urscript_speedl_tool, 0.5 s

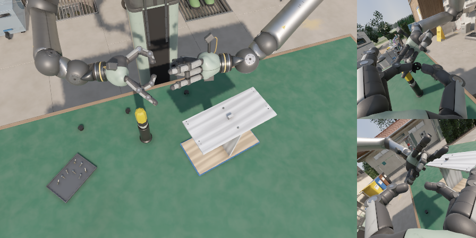R -58 593 506, 100 0 8, 7 47 -88, 30, tips 0 -25 129, 23 102 129, 0 23 130, -23 101 131. L -11 593 511, -99 3 -11, -8 45 89, 16, tips 0 18 129, 23 -82 143, 0 -15 131, -23 -86 142. Base. Camera 1634, 2 87 49, 100 -2 0

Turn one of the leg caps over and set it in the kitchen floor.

speedl(in_tool([0.000, -0.002, -0.010, 0.00, 0.00, 0.00]), a=5) # right
rq_move(195) # right
set_thumb([0.000, 0.000, 0.000]) # right
set_index([0.000, 0.000, 0.000]) # right
set_middle([0.000, 0.000, 0.000]) # right
set_ring([0.000, 0.000, 0.000]) # right
speedl(in_tool([-0.003, 0.002, -0.011, -0.09, -0.01, 0.21]), a=5) # left
rq_move(254) # left
set_thumb([0.000, 0.000, 0.000]) # left
set_index([0.000, 0.000, 0.000]) # left
set_middle([0.000, 0.000, -0.002]) # left
set_ring([0.000, 0.000, 0.000]) # left
set_base([0.000, 0.000, 0.000])
